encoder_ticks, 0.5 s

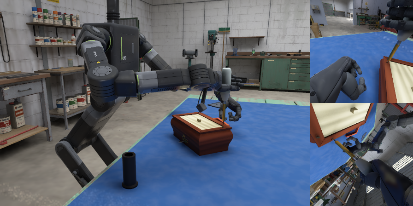R joints 54 45 -54 84 -53 35 19, 620 -137 246, 90 42 -11, -43 88 -20, 0, tips 18 66 116, 20 79 126, 4 43 122, -12 60 120, -28 86 110. L joints 43 10 -40 67 59 -49 21, 577 -42 75, -17 -64 -75, -97 26 0, 2, tips 17 -34 106, 18 -59 107, 6 -44 74, -10 -40 66, -22 -39 59. Torso joints 310. Base. Camera 630 -1067 401, -35 91 -24, 93 36 -1
2664,2560,1431,3009,1440,2452,2270,0,18,66,116,20,79,126,4,43,122,-12,60,120,-28,86,110,2541,2163,1596,2809,2724,1493,2286,2,17,-34,106,18,-59,107,6,-44,74,-10,-40,66,-22,-39,59,310,0,0,2048

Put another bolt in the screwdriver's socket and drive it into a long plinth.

2667,2560,1429,3009,1439,2452,2274,0,21,88,100,20,75,126,6,35,118,-12,60,120,-27,86,110,2540,2163,1596,2809,2725,1493,2286,2,17,-35,106,18,-59,107,6,-44,73,-10,-40,66,-21,-39,59,310,0,0,2048
